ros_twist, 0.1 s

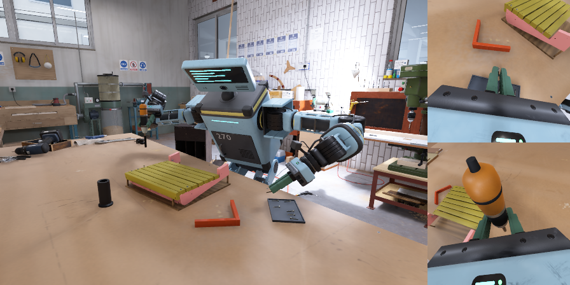R 515 -243 986, 75 35 -56, 42 -91 0, 35. L 541 435 840, 46 -65 -60, -83 -55 -4, 6. Base. Camera 1240 719 1153, -78 -59 -22, -60 80 0

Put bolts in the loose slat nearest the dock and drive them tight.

right_twist: {linear: {x: 0.000, y: 0.000, z: 0.000}, angular: {x: 0.00, y: 0.00, z: 0.00}}
right_gripper: {position: 0.000}
left_twist: {linear: {x: 0.046, y: -0.146, z: 0.068}, angular: {x: 0.69, y: 0.19, z: -0.24}}
left_gripper: {position: 0.000}
cmd_vel: {linear: {x: 0.000, y: 0.000}, angular: {z: 0.00}}
